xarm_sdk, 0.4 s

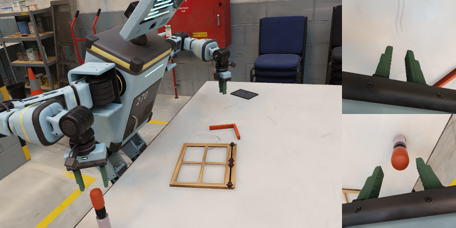R 206 -540 211, 0 0 -100, -86 -51 0, 60. L 312 473 112, -1 0 -100, 71 -70 -1, 24. Base. Camera 775 -1096 755, -41 81 -42, 91 41 -11
right.set_servo_cartesian([206.2, -540.4, 210.5, -179.9, -0.2, -59.5])
right.set_gripper_position(460)
left.set_servo_cartesian([312.4, 473.5, 112.5, -179.6, 0.1, 45.3])
left.set_gripper_position(184)
base.move(0.0, 0.0, 0.0)

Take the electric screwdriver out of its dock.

right.set_servo_cartesian([204.7, -540.9, 174.1, -179.9, -0.2, -59.5])
left.set_servo_cartesian([312.5, 473.2, 112.3, -179.6, 0.1, 45.3])
base.move(-0.2, 0.0, 0.0)
